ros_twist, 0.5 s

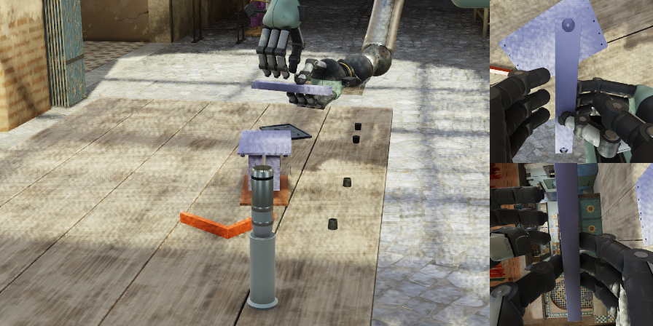R 404 3 230, 42 91 -1, 0 -1 -100, 9, tips 0 -14 144, 23 13 146, 0 13 146, -23 12 146. L 443 -10 270, 0 1 -100, -42 -91 -1, 42, tips 0 31 145, 23 -29 147, 0 -29 147, -23 -29 147. Camera 193 1647 568, 19 -94 -29, -98 -20 -1

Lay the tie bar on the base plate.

right_twist: {linear: {x: 0.000, y: -0.001, z: 0.000}, angular: {x: 0.00, y: 0.00, z: 0.00}}
right_gripper: {position: 0.000}
right_thumb: {thumb_x: 0.000, thumb_y: 0.000, thumb_z: 0.000}
right_index: {index_x: 0.000, index_y: 0.000, index_z: 0.000}
right_middle: {middle_x: 0.000, middle_y: 0.000, middle_z: 0.000}
right_ring: {ring_x: 0.000, ring_y: 0.000, ring_z: 0.000}
left_twist: {linear: {x: 0.003, y: 0.011, z: -0.043}, angular: {x: 0.13, y: 0.00, z: 0.06}}
left_gripper: {position: 0.042}
left_thumb: {thumb_x: 0.000, thumb_y: 0.000, thumb_z: 0.000}
left_index: {index_x: 0.000, index_y: 0.000, index_z: 0.000}
left_middle: {middle_x: 0.000, middle_y: 0.000, middle_z: 0.000}
left_ring: {ring_x: 0.000, ring_y: 0.000, ring_z: 0.000}
